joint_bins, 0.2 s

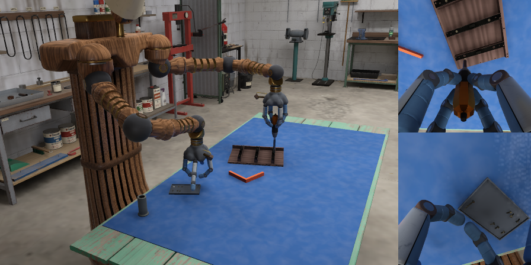R joints 33 79 -112 122 69 -78 -108, 489 -42 50, 0 -1 -100, -93 -36 0, 6, tips 0 -13 163, 145 0 158, 0 13 163, -146 0 157. L joints 59 86 -89 93 86 -89 -12, 723 405 230, 3 -2 -100, -70 71 -4, 24, tips 0 21 179, 22 0 178, 0 -23 179, -22 0 178. Torso joints 317. Base. Camera 1338 -1448 866, -48 81 -33, 87 50 -3

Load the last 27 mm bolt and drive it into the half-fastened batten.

128 128 128 128 128 128 128 7 128 128 128 128 128 128 128 128 128 128 128 128 129 125 126 130 125 130 129 12 128 128 128 128 128 128 128 128 128 128 128 128 128 128 128 128
